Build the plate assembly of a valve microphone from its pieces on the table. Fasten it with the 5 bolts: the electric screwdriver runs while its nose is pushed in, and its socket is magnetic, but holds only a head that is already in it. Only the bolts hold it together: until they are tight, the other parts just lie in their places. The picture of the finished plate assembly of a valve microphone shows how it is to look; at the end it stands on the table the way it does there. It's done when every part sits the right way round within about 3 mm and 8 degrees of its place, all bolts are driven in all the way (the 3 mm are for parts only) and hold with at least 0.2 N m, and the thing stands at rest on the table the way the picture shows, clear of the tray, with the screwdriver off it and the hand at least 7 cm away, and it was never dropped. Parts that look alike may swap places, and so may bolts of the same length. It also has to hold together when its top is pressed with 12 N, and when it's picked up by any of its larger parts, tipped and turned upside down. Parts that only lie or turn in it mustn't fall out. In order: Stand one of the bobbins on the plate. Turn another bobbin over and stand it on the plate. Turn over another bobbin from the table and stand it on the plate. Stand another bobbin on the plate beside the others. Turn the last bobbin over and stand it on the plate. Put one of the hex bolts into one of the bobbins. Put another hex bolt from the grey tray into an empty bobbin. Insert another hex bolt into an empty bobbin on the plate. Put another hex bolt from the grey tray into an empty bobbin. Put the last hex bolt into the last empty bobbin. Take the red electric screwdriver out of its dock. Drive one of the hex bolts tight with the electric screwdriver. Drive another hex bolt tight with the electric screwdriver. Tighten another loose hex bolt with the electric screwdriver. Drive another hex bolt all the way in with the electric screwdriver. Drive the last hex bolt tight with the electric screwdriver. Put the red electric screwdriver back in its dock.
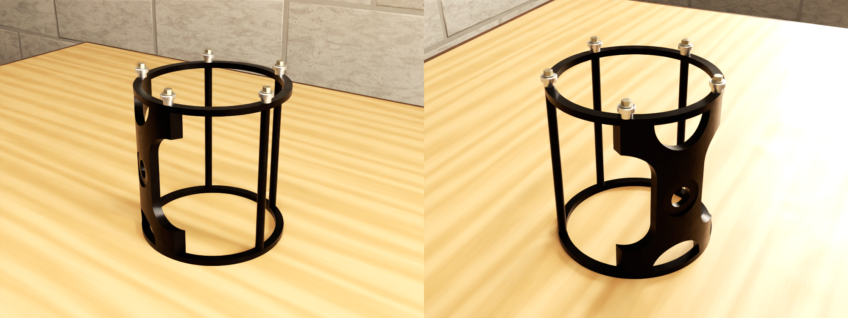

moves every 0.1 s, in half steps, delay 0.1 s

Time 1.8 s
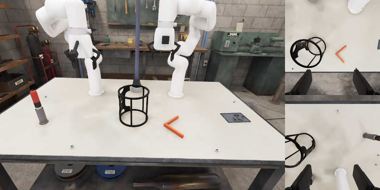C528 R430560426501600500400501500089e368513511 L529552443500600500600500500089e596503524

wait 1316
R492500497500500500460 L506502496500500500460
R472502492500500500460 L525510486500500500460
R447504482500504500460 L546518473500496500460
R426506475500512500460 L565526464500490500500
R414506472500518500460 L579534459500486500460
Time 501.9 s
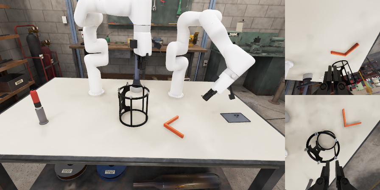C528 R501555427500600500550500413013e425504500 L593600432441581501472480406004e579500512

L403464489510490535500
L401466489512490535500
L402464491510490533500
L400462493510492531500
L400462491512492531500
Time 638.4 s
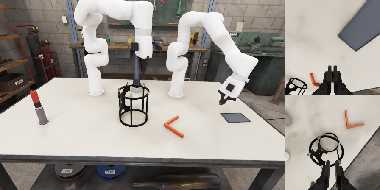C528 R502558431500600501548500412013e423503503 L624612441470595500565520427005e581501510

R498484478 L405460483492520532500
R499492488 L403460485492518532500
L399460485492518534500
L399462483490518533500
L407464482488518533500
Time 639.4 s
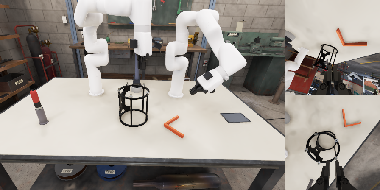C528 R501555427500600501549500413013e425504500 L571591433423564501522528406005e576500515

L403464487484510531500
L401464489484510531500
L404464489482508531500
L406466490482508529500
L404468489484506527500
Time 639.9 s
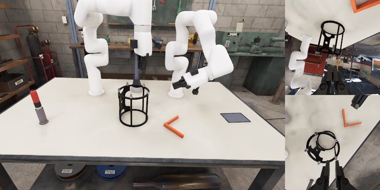C528 R501555427500600501549500413013e425504500 L545581429408540501506516401005e575500515

L405468487484504525500
L397468489484504525500
L402474491486502523500
L410480494489502519500
L422488497493500512500
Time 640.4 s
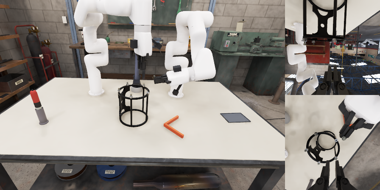C528 R501555427500600500549500413013e425504500 L518573427402519502499503400005e574500514

L438496496498498506500
L450500499498498504500
L466502498
L482502499
L494500500
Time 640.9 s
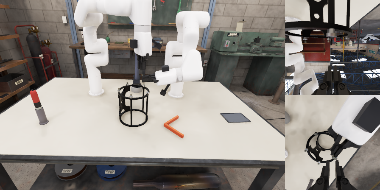C528 R501555427500600501549500413013e425504500 L504572426401515501499500400005e572500512

hold
hold
hold
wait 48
R500512498
R502528498
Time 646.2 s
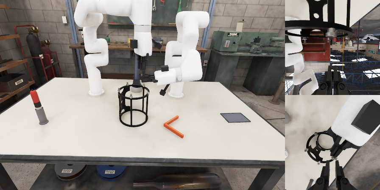C528 R501555427500600501549500413013e425504500 L504572426401515501499500400005e572500512

R502536498
R500530498
R500518498500500500500
R500508500
hold
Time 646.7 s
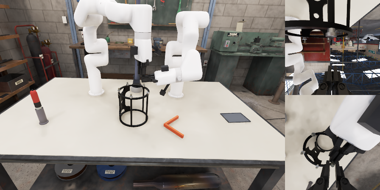C528 R502563426500600501549501413013e425504500 L504572426401515501499500400005e572500512

hold
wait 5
R500500500500500500487
hold
hold
hold
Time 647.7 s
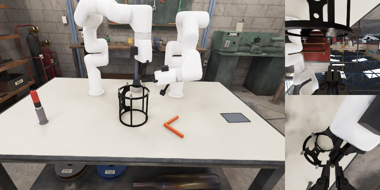C528 R502563426500600501549501413008e425504500 L504572426401515501499500400005e572500512

hold
hold
hold
hold
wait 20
L500500500500500500505
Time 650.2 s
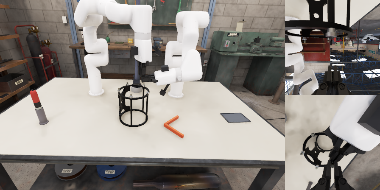C528 R502563426500600501549501413007e425504500 L504572426401515501499500400005e572500512

hold
hold
hold
L506500500
L524502502
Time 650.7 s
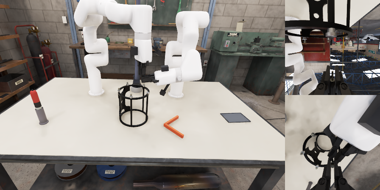C528 R502563426500600501549501413007e425504500 L504572426401515501499500400011e572500512

L546502499
L568498499
R502502500 L582492498
R514514501 L592486498
R528530502 L594484498
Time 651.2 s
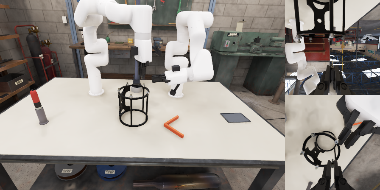C528 R502563426500600501549501413007e425504500 L521571426401515500500500400011e574500513

R538546503 L598484499
R538550501 L596488499
R528552502 L588490498
R514544501 L576490501
R504536498 L570492501
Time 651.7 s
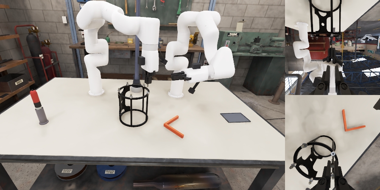C528 R511575427499600501549501413007e429507495 L545567426401515500500500400011e578500510

R500528500 L556494500
R498514500 L542496499
L528496500
L514500501
hold
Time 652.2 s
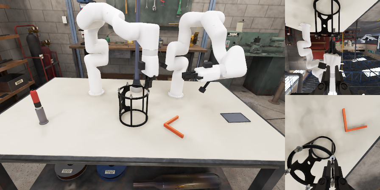C528 R511580427500600501549501413007e429507495 L558566426401515500500500400011e581501506

hold
hold
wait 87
R500502500
R498506500
R498508500
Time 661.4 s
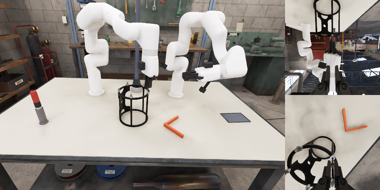C528 R511581427500600501549501413007e429507495 L558566426401515501499500400011e581501506

R500506498
R500504498
R500506500
R500506500
R500504500
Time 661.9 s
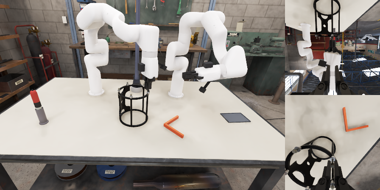C528 R511583427500600501549501413007e429507494 L558566426401515501499500400011e581501506

R500506500
R500506500
R500506500
R500506500
R500506500
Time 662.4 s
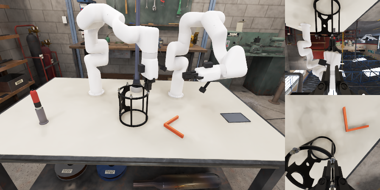C528 R511584427500600501549501413007e430507494 L558566426401515501499500400011e581501506

R500506500
R500506500
R500508500
R500508500
R500506500
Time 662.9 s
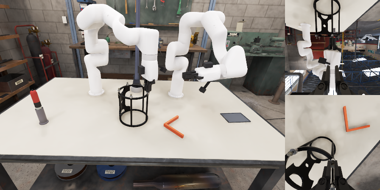C528 R511586427500600501549501413007e430507494 L558566426401515501499500400011e581501506

R500500500
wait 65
R500500500500500500514
R500500500500500500506
hold
hold
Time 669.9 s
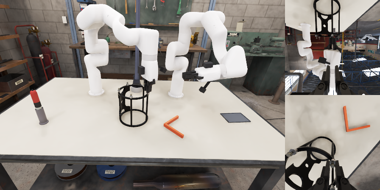C528 R511586427500600501549501413017e430507494 L558566426401515501499500400011e581501506

R498488500500500500526
R494466500
R474454498
R442462496500500498500
R414476494502500496500
